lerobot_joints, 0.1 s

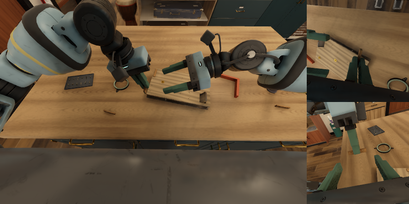R joints 118 53 -91 119 -52 32 -48, 448 -41 205, 0 90 -43, 100 0 0, 76. L joints 109 30 -66 113 91 -88 77, 447 34 183, -1 -38 -92, 7 92 -38, 5. Torso joints 351. Base. Camera 201 1 476, 51 1 -86, 1 -100 0
{"right_j1.pos": 117.6, "right_j2.pos": 52.8, "right_j3.pos": -91.1, "right_j4.pos": 119.4, "right_j5.pos": -51.5, "right_j6.pos": 32.1, "right_j7.pos": -47.9, "right_grip.pos": 69, "left_j1.pos": 108.7, "left_j2.pos": 29.8, "left_j3.pos": -66.2, "left_j4.pos": 113.3, "left_j5.pos": 90.8, "left_j6.pos": -88.1, "left_j7.pos": 77.2, "left_grip.pos": 4, "t1.pos": 351.0, "forward.pos": 0.0, "left.pos": 0.0, "turn_left.pos": 0.0}

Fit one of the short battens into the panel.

{"right_j1.pos": 117.7, "right_j2.pos": 51.0, "right_j3.pos": -92.2, "right_j4.pos": 119.5, "right_j5.pos": -53.4, "right_j6.pos": 30.1, "right_j7.pos": -46.3, "right_grip.pos": 69, "left_j1.pos": 109.2, "left_j2.pos": 26.7, "left_j3.pos": -65.8, "left_j4.pos": 111.6, "left_j5.pos": 89.9, "left_j6.pos": -86.9, "left_j7.pos": 81.9, "left_grip.pos": 0, "t1.pos": 351.0, "forward.pos": 0.0, "left.pos": 0.0, "turn_left.pos": 0.0}
